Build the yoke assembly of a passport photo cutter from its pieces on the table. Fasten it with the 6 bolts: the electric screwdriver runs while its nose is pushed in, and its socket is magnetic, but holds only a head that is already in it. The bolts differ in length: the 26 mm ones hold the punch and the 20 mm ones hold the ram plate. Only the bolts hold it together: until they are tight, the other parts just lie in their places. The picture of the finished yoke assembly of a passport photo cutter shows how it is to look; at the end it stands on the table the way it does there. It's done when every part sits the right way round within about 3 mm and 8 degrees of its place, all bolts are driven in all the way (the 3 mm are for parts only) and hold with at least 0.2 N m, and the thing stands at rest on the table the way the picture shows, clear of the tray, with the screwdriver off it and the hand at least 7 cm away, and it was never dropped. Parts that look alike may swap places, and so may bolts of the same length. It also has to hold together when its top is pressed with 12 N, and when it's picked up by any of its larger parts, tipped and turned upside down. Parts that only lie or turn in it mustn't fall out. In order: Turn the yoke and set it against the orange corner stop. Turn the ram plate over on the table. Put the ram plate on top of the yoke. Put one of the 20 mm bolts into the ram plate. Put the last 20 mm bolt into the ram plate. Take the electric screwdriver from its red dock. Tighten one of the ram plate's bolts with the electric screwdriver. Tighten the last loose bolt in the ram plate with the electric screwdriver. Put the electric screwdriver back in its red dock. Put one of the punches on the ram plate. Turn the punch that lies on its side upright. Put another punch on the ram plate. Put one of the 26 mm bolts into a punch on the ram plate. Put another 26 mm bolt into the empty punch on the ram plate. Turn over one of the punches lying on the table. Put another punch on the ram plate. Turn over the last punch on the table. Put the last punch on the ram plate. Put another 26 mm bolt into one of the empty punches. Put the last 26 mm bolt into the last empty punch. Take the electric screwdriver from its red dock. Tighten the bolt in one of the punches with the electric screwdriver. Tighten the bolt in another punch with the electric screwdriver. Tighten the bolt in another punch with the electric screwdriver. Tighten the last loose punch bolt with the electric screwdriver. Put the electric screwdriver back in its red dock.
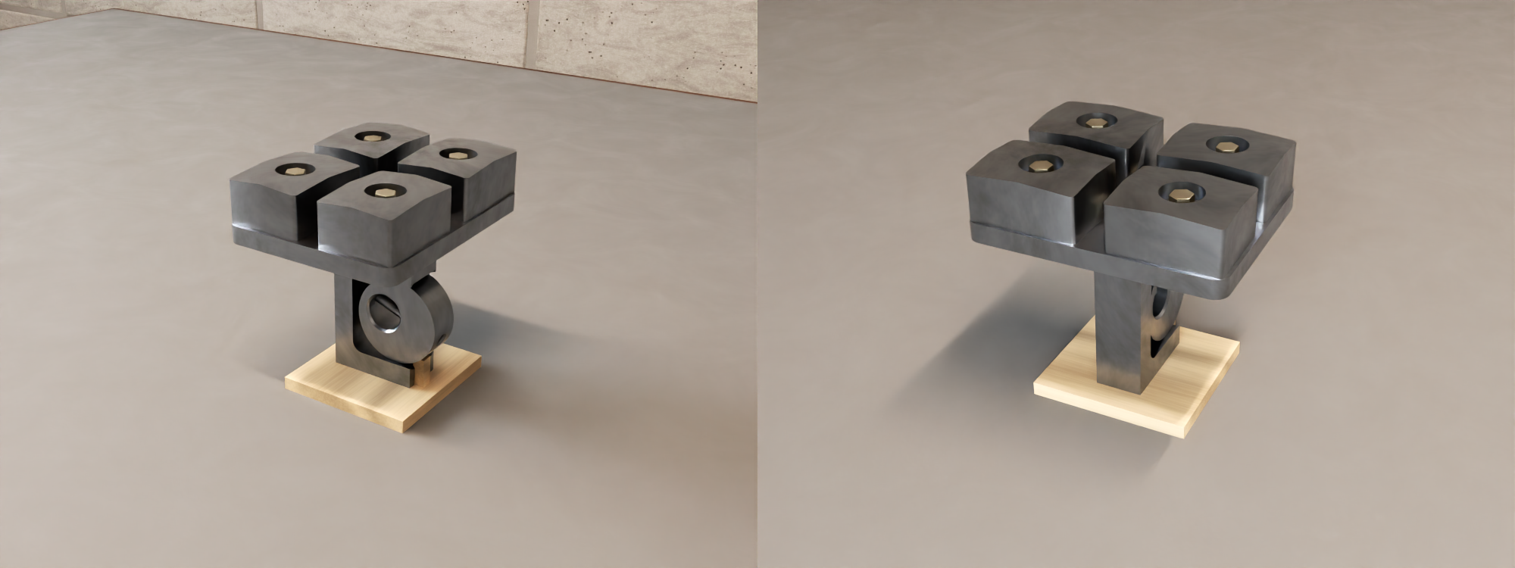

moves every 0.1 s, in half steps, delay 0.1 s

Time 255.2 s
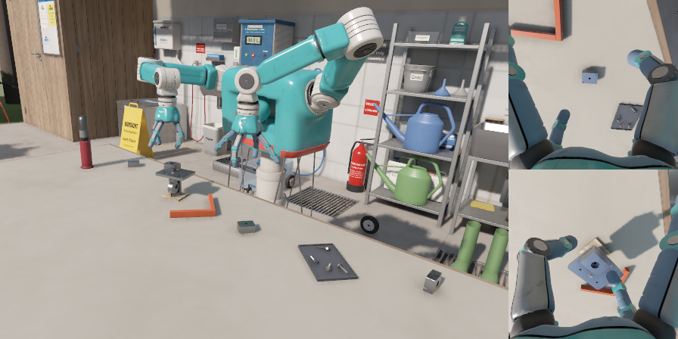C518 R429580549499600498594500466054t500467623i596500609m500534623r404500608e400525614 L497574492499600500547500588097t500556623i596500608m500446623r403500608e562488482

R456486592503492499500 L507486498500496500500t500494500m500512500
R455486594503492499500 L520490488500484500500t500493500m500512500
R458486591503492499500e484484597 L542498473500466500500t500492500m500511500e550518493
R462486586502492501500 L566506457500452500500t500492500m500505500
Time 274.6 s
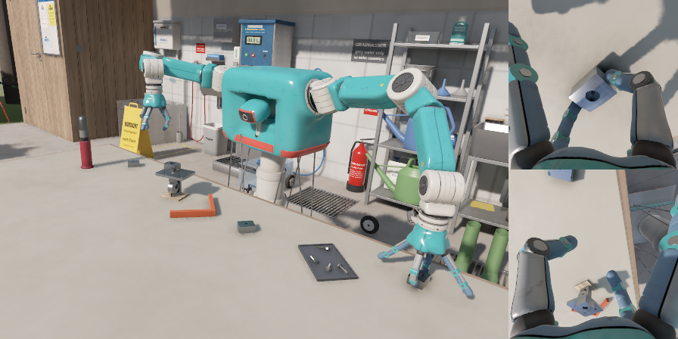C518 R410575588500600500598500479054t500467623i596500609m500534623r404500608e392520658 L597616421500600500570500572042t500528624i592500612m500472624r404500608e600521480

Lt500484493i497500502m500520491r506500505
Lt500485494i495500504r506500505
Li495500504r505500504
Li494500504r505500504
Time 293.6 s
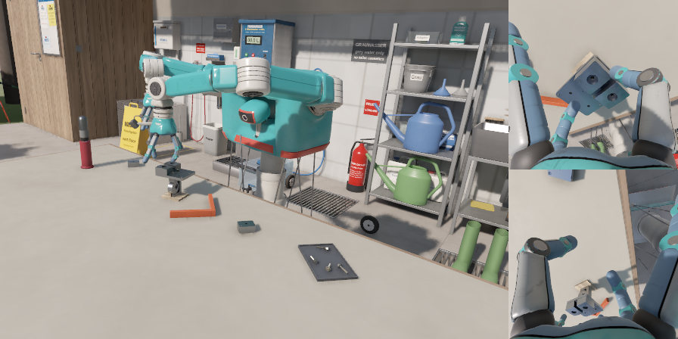C518 R410575587500600500598500479054t500467623i596500609m500534623r404500608e392520658 L432586526499600499408500539056t500535623i591500613m500466624r404500609e499519502

Lt500532499i483500509m500466499r520500513
Lm500474497r516500509
Lt500514497
Lt500506498m500494498r505500502
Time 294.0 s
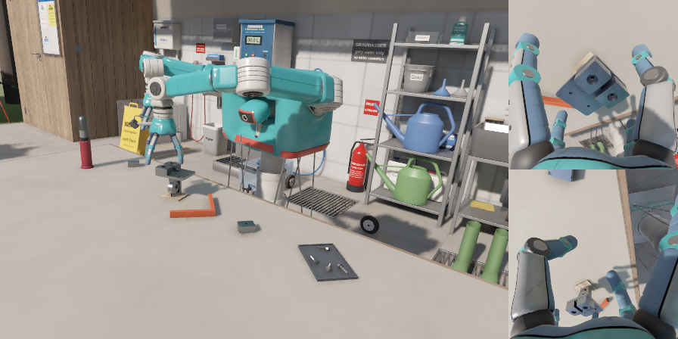C518 R410575587500600500598500479054t500467623i596500609m500534623r404500608e392520658 L432586526499600499408500539121t500567625i576500622m500433625r422500621e499519502

hold
hold
hold
hold
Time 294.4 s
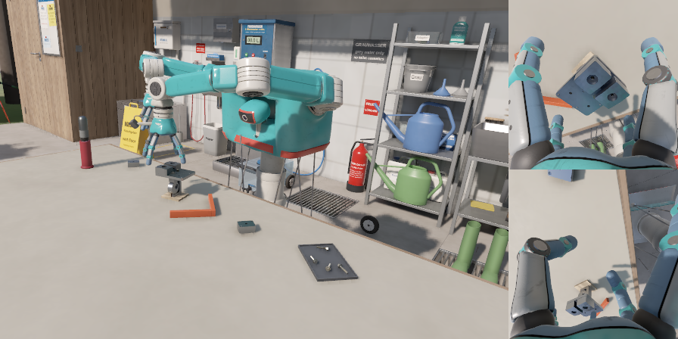C518 R410575587500600500598500479054t500467623i596500609m500534623r404500608e392520658 L432586526499600499408500539126t500573623i574500623m500427623r427500623e499519502

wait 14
Lt500494500i493500501m500506500r506500500
L502496501t500488500i487500501m500512500r512500500
Li488500500r511500500
Lt500491499i490500499m500510499r510500499
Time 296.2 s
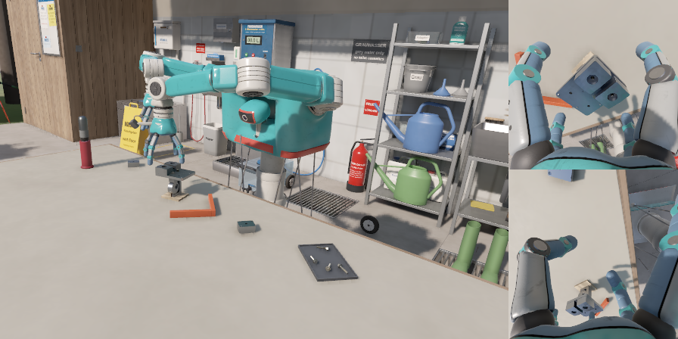C518 R410575587500600500598500479054t500467623i596500609m500534623r404500608e392520658 L432586526499600499408500539116t500565624i564500624m500436624r435500624e499519502

L502496501t500494499i490500499m500510499r511500499
Lt500494500i489500500m500511500r511500500
Lt500494500i488500500m500512500r512500500
Lt500494500i487500500m500512500r513500500
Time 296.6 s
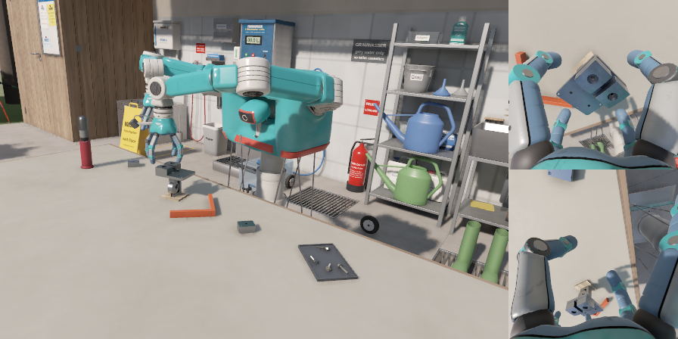C518 R410575587500600500598500479054t500467623i596500609m500534623r404500608e392520658 L432586526499600499408500539095t500556623i552500623m500448623r448500623e499519502

Lt500493500i488500500m500512500r512500500
Lt500492500i488500500m500512500r512500500
Lt500491500i488500500m500512500r512500500
Lt500491500i488500500m500512500r512500500
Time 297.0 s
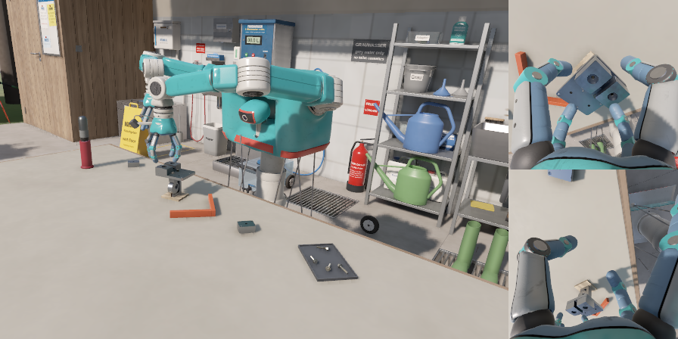C518 R410575587500600500598500479054t500467623i596500609m500534623r404500608e392520658 L432586526499600499408500539073t500547623i539500623m500461623r461500623e499519502

Lt500489500i488500500m500512500r512500500
Lt500488500i489500500m500511500r511500500
Lt500488500i495500500m500505500r505500500
Lt500488500i496500500m500505500r504500500
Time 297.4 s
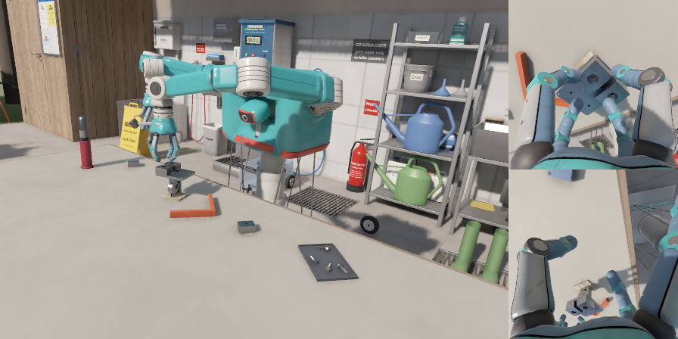C518 R410575587500600500598500479054t500467623i596500609m500534623r404500608e392520658 L432586526499600499408500539047t500534623i526500623m500474623r474500623e499519502

Lt500498500i496500499m500504499r504500499
Lt500490496i481500492m500520492r519500492
Lt500480489i468500481m500532481r532500481
Lt500476487i467500478m500532478r533500478
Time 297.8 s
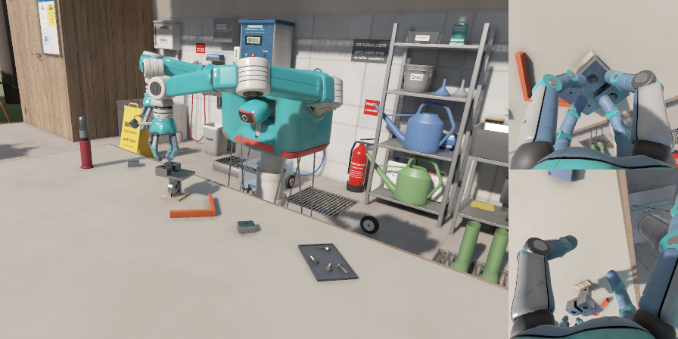C518 R410575587500600500598500479054t500467623i596500609m500534623r404500608e392520658 L432586526499600499408500539026t500524621i515500620m500485620r485500620e499519502

Lt500485492i482500488m500518488r518500488
Lt500512509i518500509m500484508r482500509
Lt500514509
L502494501
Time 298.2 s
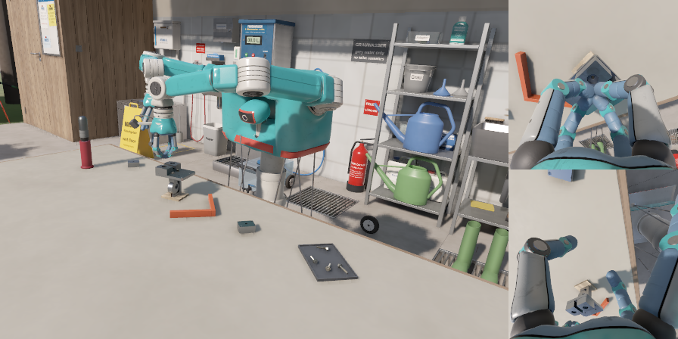C518 R410575587500600500598500479054t500467623i596500609m500534623r404500608e392520658 L432586526499600499408500539011t500514619i509500618m500490618r491500618e499519502

Lt500505502i509500503
L502492501
L502492501i501500500r499500500
L500490500m500499500
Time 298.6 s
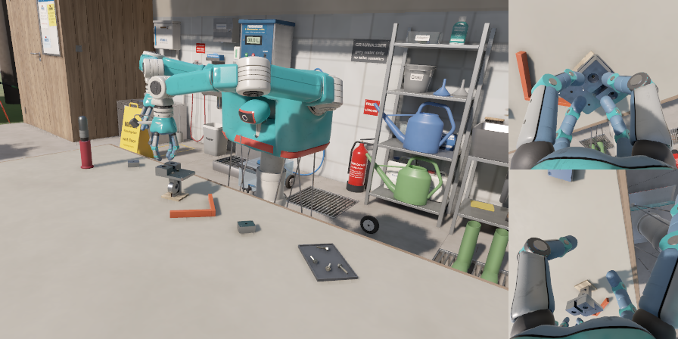C518 R410575587500600500598500479054t500467623i596500609m500534623r404500608e392520658 L432585526499600499408500539031t500523623i522500623m500478623r477500623e500518502

hold
L502494501
L510494497500498500500
L525496486500496500500
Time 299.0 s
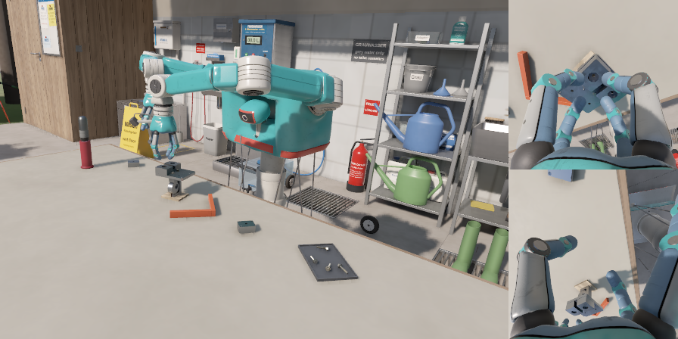C518 R410575587500600500598500479054t500467623i596500609m500534623r404500608e392520658 L432584526499600499408500539032t500523623i523500623m500478623r477500623e500518502

L544502470500492500500
L564506452500488500500e554484444
L579508439500486500500
L585508434502484501500
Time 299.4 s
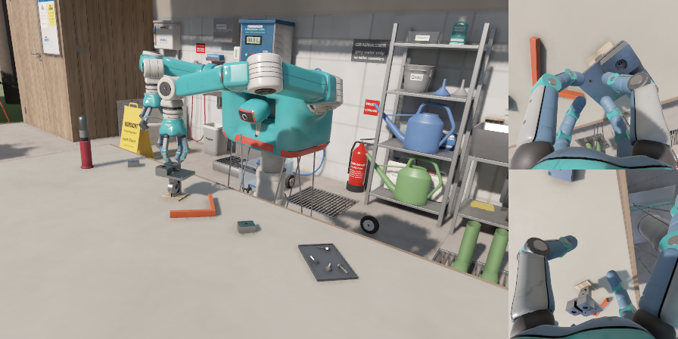C518 R410575587500600500598500479054t500467623i596500609m500534623r404500608e392520658 L443585518499600499405499532032t500523623i523500623m500478623r477500623e507516494

L586514432503484499500
L584512434500484500500
L582508437500484500500
L581508439501484498500
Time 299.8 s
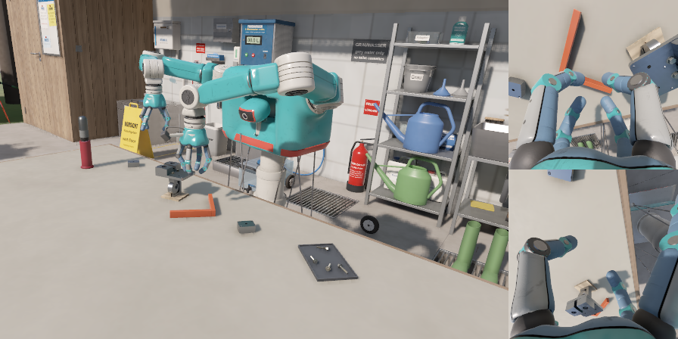C518 R410576587501600500598499479054t500467623i596500609m500534623r404500608e392519658 L461588503498600499402499520032t500523623i523500623m500478623r477500623e525514481

L580510437501486498500e582494472
L579512434500486500500
L581508435500484500500
L582506437500484500500
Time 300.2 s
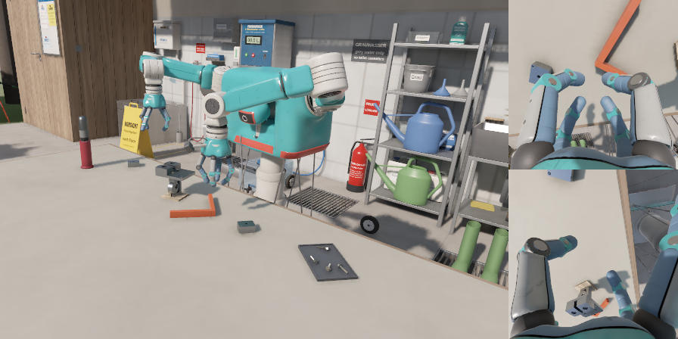C518 R410576587500600500598500479054t500467623i596500609m500534623r404500608e392520658 L479591489499600499400499509032t500523623i523500623m500478623r477500623e543514474

L584510438501484498500
L581510435501484498500
L581508435500484500500e579496501
L584506434498484499500
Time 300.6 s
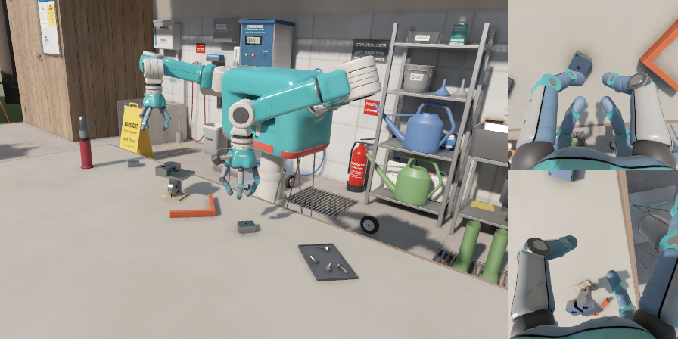C518 R410576587500600500598500479054t500467623i596500609m500534623r404500608e392520658 L496594476499600500400499497032t500523623i523500623m500478623r477500623e562514472

L584508434498486499500
L582510433500486500500
L582512433501484498500
L584512434501484498500
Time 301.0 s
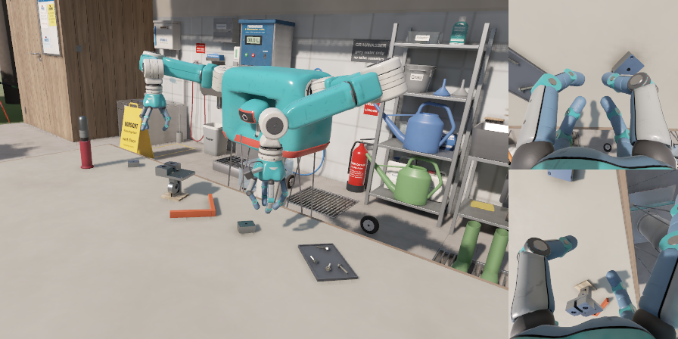C518 R410576587500600500598500479054t500467623i596500609m500534623r404500608e392520658 L514596461499600500401499486032t500523623i523500623m500478623r477500623e579514473

L582510433500484500500
L583510436500484500500
L584510438500484500500
L582510437500484500500
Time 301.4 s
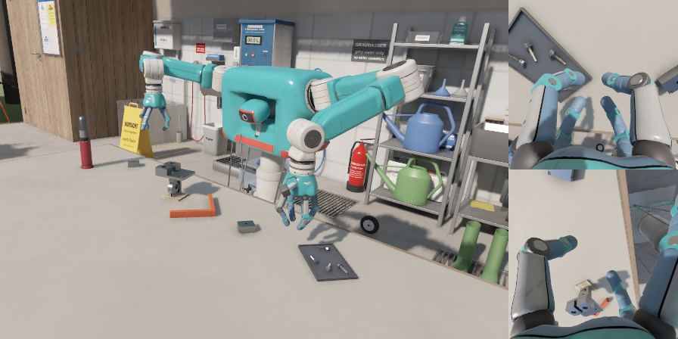C518 R410576587500600500598500479054t500467623i596500609m500534623r404500608e392520658 L532599447500600500403500474032t500523623i523500623m500478623r477500623e590515477

L578512438500486500500
L568520447498488499500
L552526460498490499500
L528530479e491506495
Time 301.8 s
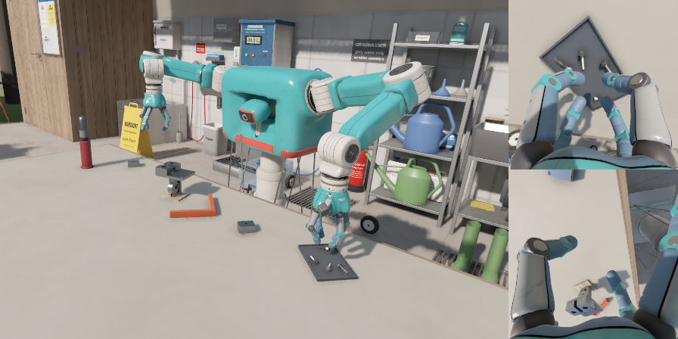C518 R410576587500600500598500479054t500467623i596500609m500534623r404500608e392520658 L548604435500600500407500464032t500523623i523500623m500478623r477500623e595517479

L509528493
L500514500
hold
hold
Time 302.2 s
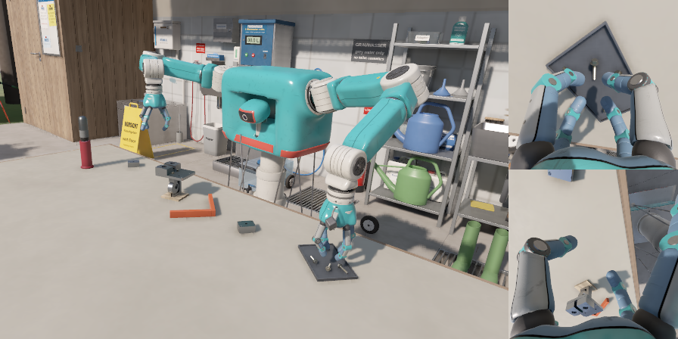C518 R410576587500600500598500479054t500467623i596500609m500534623r404500608e392520658 L550609433500600500407500463032t500523623i523500623m500478623r477500623e594518478

hold
hold
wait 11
Lt500498500i497500500m500502500r503500500
L497500497t500495500i495500500m500505500r505500500
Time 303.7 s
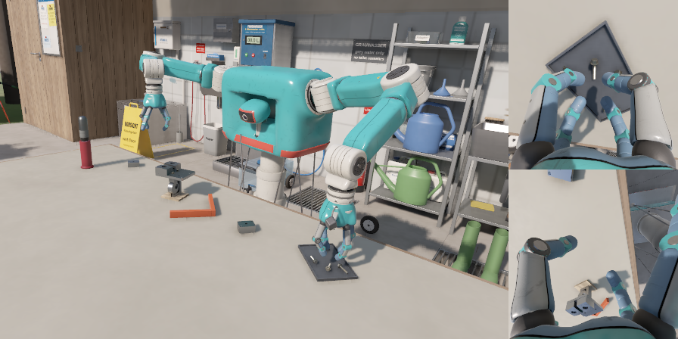C518 R410576587500600500598500479054t500467623i596500609m500534623r404500608e392520658 L550609433500600500407500463032t500523623i523500623m500478623r477500623e594518478

L494502493i495500500r505500500
L493504491t500495500i495500500m500505500r506500500
L494506489t500498499i497500499m500503499r503500499
L494506489t500495498i492500497m500508497r508500497
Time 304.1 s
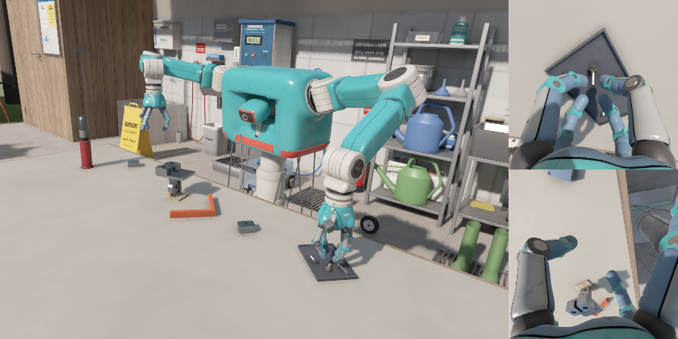C518 R410576587500600500598500479054t500467623i596500609m500534623r404500608e392520658 L549610431500600500407500463022t500517623i517500623m500482623r483500623e592519477

L496506488t500495498i492500497m500508497r508500497
L495506490500502500500i493500497r507500497
L495508490
L497512492t500498500
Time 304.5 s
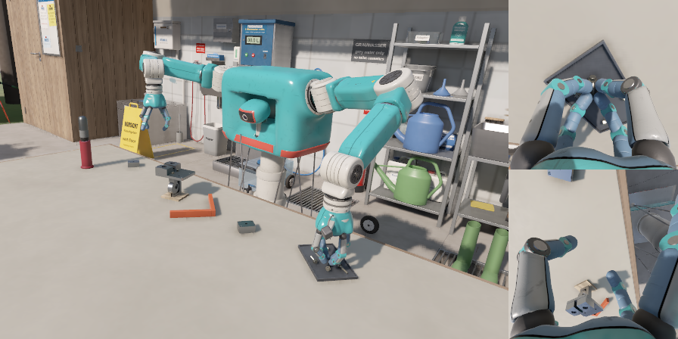C518 R410576587500600500598500479054t500467623i596500609m500534623r404500608e392520658 L548612429500600500407500464010t500513621i510500620m500490620r491500620e589521475

L498516495t500503502i506500503m500495503r494500503
L501512498
L500508500
L501504503
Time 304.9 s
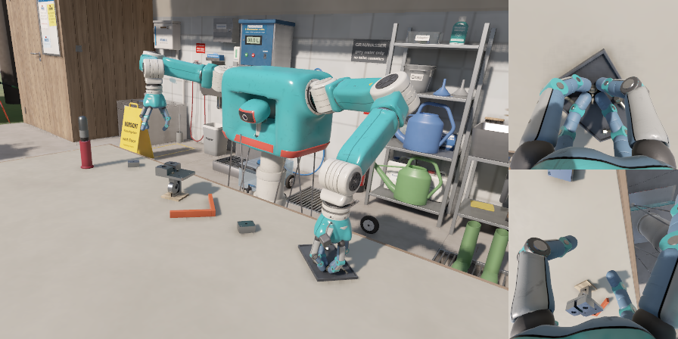C518 R410576587500600500598500479054t500467623i596500609m500534623r404500608e392520658 L547616428500600500407500464015t500515623i514500622m500487623r487500622e587523474

L501502503
Lm500499500
L499500502
L499498504
L497496503
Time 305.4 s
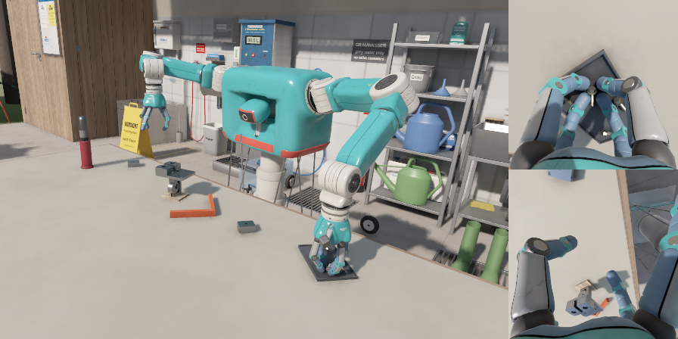C518 R410576588500600500598500479054t500467623i596500609m500534623r404500608e392520658 L547616428500600500407500464016t500515623i515500623m500486623r486500623e587524474

L497496503500502500500m500499501
L497494503500504500500
L499494502500506500500
L505496498500508500500
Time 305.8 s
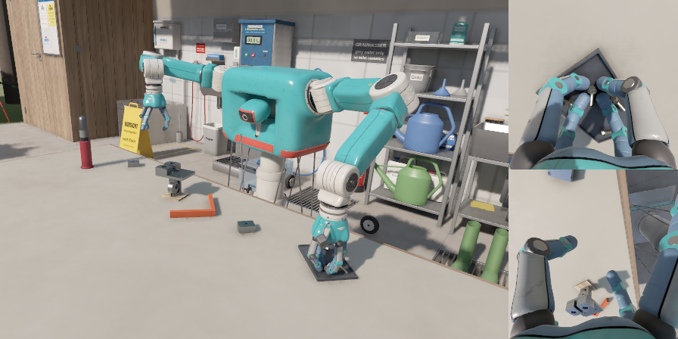C518 R410576587500600500598500479054t500467623i596500609m500534623r404500608e392520658 L546616428500600500406500466017t500515623i515500623m500484624r485500623e587523474

L505500498
L504502500t500498500i498500500m500504499r502500500
L502502501t500496500i496500500m500506499r505500500
L500504500t500495500i495500500m500505500
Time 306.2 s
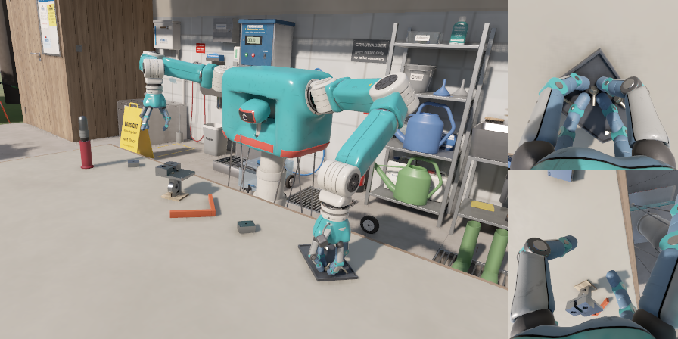C518 R410575588500600500598500479054t500467623i596500609m500534623r404500608e392520658 L547616428500600500405500468015t500514623i515500623m500486623r486500623e587524474

Lt500496500i495500500m500505500r505500500
Lt500496500i495500500m500499500r502500500
Lt500499499i498500499m500503499r502500499
Lt500496497i493500496m500508496r507500496
Lt500496497r508500496
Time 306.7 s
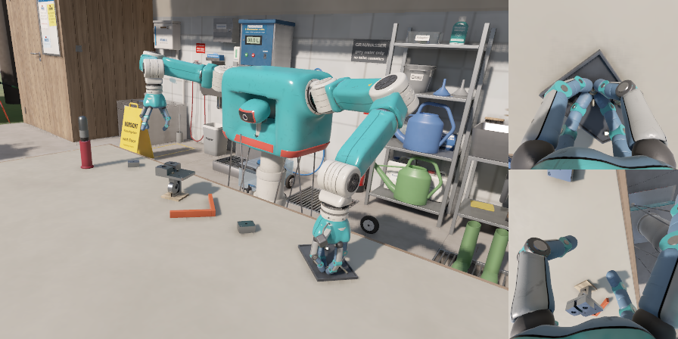C518 R410576588500600500598500479054t500467623i596500609m500534623r404500608e392520658 L547616428500600500405500468008t500510623i511500623m500489623r489500623e587524474

hold
Lr506500497
hold
hold
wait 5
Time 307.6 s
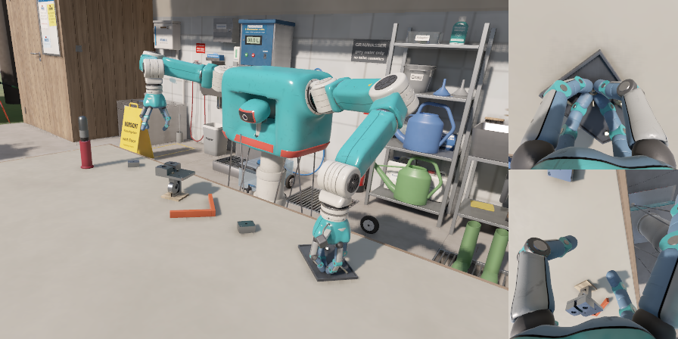C518 R410576588500600500598500479054t500467623i596500609m500534623r404500608e392520658 L547617428500600500405500468007t500510622i510500623m500490623r490500622e587524474

L501498503
L501482503
L495464507501504503500
L475454525504514506500
L455456545510524508500
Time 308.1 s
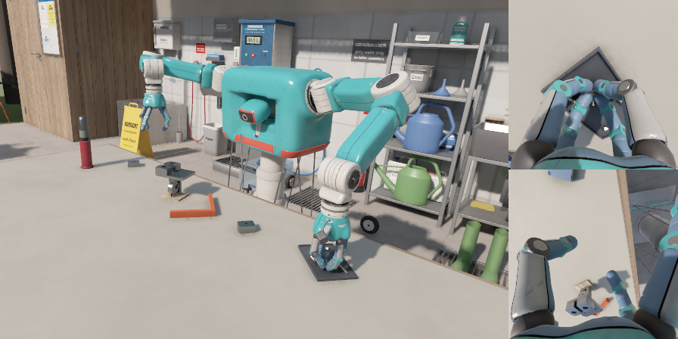C518 R410576587500600500598500479054t500467623i596500609m500534623r404500608e392520658 L546613428500600500405500469007t500510622i510500623m500490623r490500623e588522475

L441466559513532511500
L436474565514536514500
L433476568515536517500e490492498
L432476570514536518500
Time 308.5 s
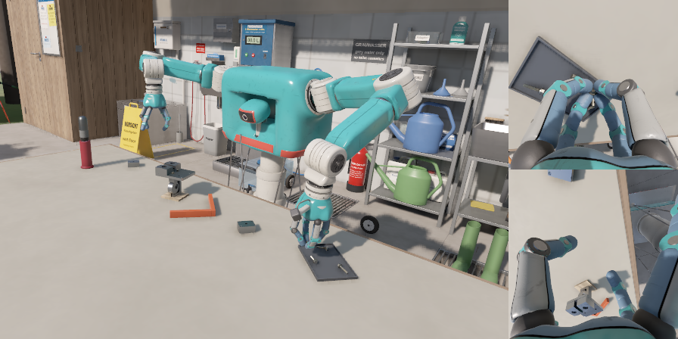C518 R410576587500600500598500479054t500467623i596500609m500534623r404500608e392520658 L534606440493599509401494491007t500510622i510500623m500490623r490500623e589520475

L432478570512536518500
L433478573512536520500
L433480575511534521500
L431482574509534521500
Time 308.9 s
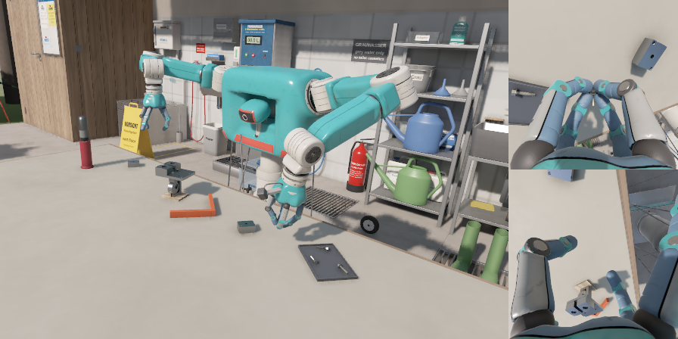C518 R410576587500600500598500479054t500467623i596500609m500534623r404500608e392520658 L519602455484596522403480517007t500510622i510500623m500490623r490500623e586519474

L430482571508534523500e471504491
L430482571508534524500
L432480570508532524500
L436480572508532524500m499507497
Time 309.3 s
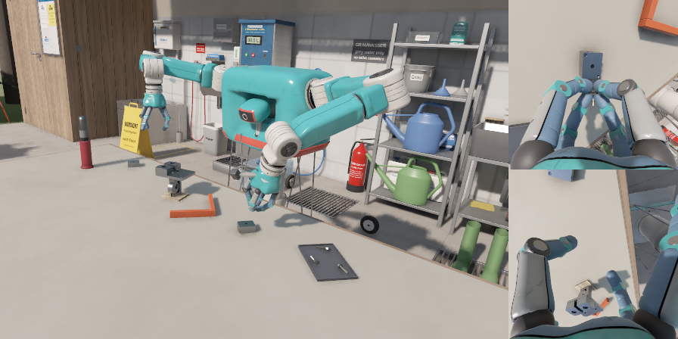C518 R410575587500600500598500479054t500467623i596500609m500534623r404500608e392519658 L503599471475591533415463538007t500510622i510500623m500490623r490500623e580520473

L434478571506532528500m499507497
L432478570506530528500m499507497e464512493
L433480568504530529500m499507496
L434480567504530529500m499507496
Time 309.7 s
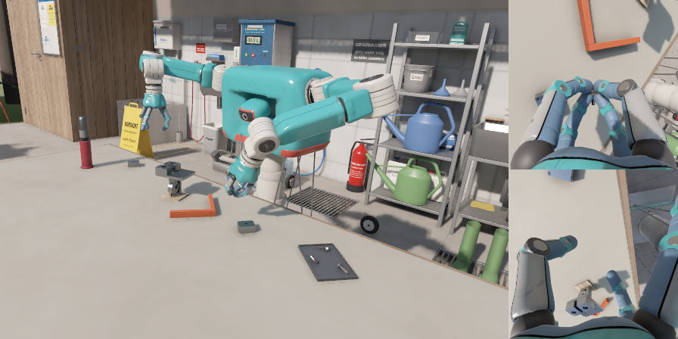C518 R410575588500600500598500479054t500467623i596500609m500534623r404500608e392519658 L488595486467584544436446554007t500510622i510500623m500490623r490500623e573524471

L435480567503528531500m499507496
L435478569503528531500m499507497
L436478572502526533500m499507497e453524499
L434478571500526532500m499507497
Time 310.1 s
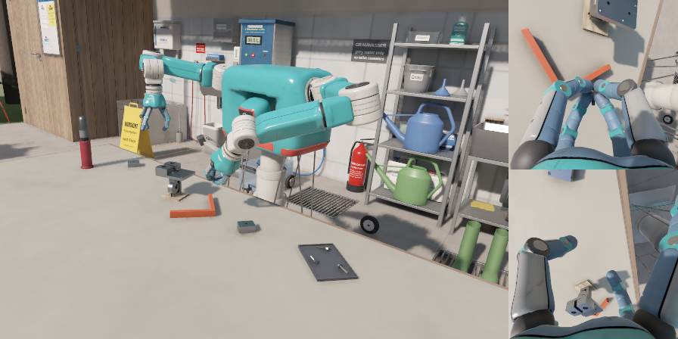C518 R410576587500600500598500479054t500467623i596500609m500534623r404500608e392519658 L473591501460574553463433564006t500510622i510500623m500490623r490500622e564529470

L432478570500524534500m499507496
L430478570500524534500m499507496
L433478568499522536500m499507496
L431476568499522536500m499507496
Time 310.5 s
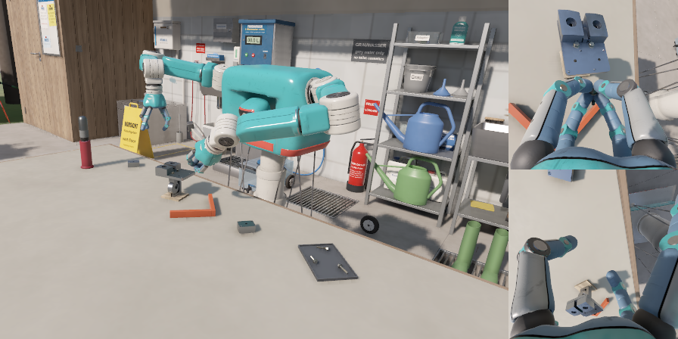C518 R410576587500600500598500479054t500467623i596500609m500534623r404500608e392519658 L458587516453563562493428569006t500510622i510500623m500491623r490500622e552536470

L433478568499520536500m499507496e439538515
L433480568499518536500m499507496
L436484565497516535500m499507497r507500497
L445488554497514531500t500497499m499507497
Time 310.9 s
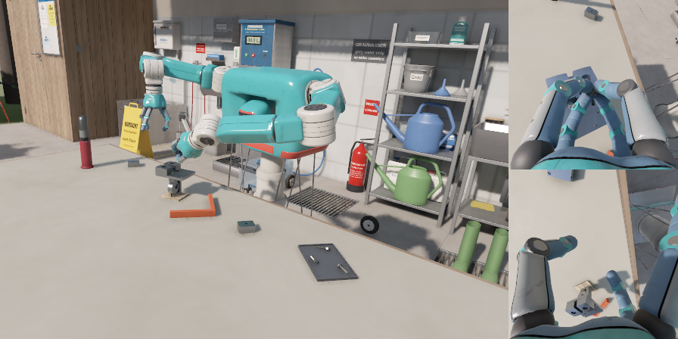C518 R410576588500600500598500479054t500467623i596500609m500534623r404500608e392521658 L443583531448551569523431568006t500510622i510500623m500491622r490500622e539545474

L469508535499508519500m499507497
L488520515m499507496
L499512504m499507496
L501502503m499507496
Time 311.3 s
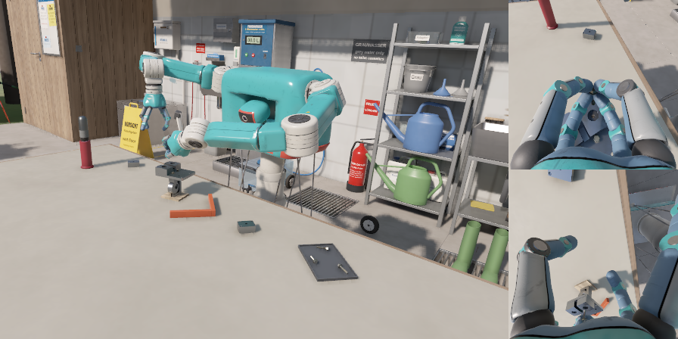C518 R410576587500600500598500479054t500467623i596500609m500534623r404500608e392520658 L434584538446544572537436567007t500510623i510500623m500491623r490500623e532552478

Lt500496498m499507496
Lm499506496
Lm499506496
Lm499507496
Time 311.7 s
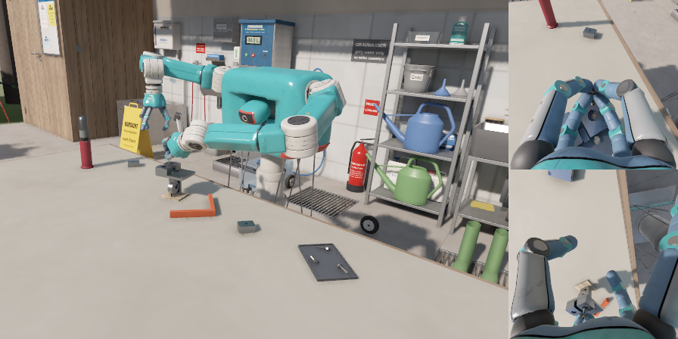C518 R410576587500600500598500479054t500467623i596500609m500534623r404500608e392520658 L434585539446544572537436567007t500510623i510500623m500491622r490500623e532552478

Lm499507497
Lm499507497
Lm499507497
Lm499507497
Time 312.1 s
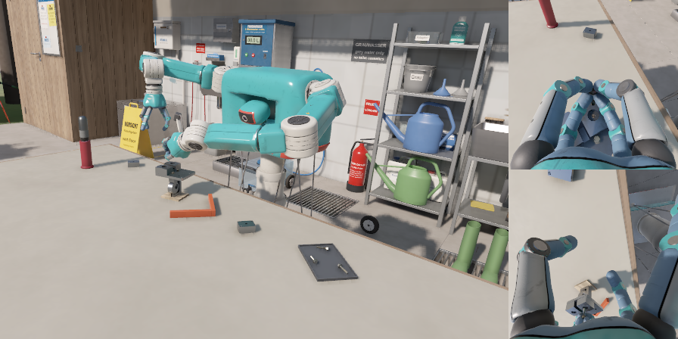C518 R410576587500600500598500479054t500467623i596500609m500534623r404500608e392520658 L434585539446544572537436567007t500510623i510500623m500490622r490500623e532552478

Lm499507496
Lm499507496
Li495500497m499507496
Lm499506497
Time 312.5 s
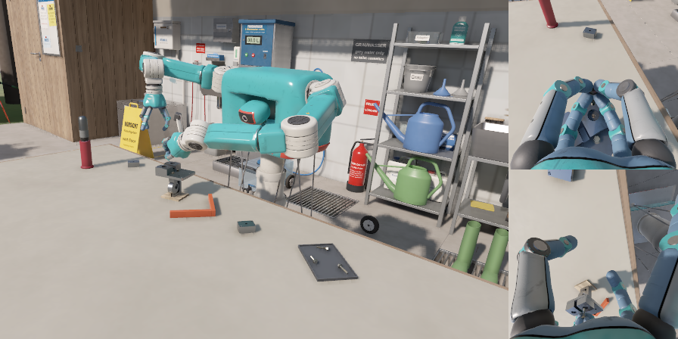C518 R410576587500600500598500479054t500467623i596500609m500534623r404500608e392520658 L434585539446544572537436567006t500510623i510500623m500491622r490500623e532552478

Lm499506497r507500496
Lm499506497
Lm499506497
Lm499506497
